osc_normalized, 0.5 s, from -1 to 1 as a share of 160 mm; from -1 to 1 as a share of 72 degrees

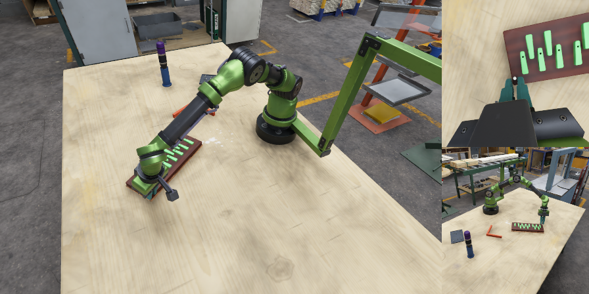R 546 120 801, 17 -23 -96, -82 -57 0, 11. Camera 520 583 1430, -29 -63 -72, -91 41 1

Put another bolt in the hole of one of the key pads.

[-0.031, -0.053, 0.079, 0.013, 0.016, 0.021, 0.68]
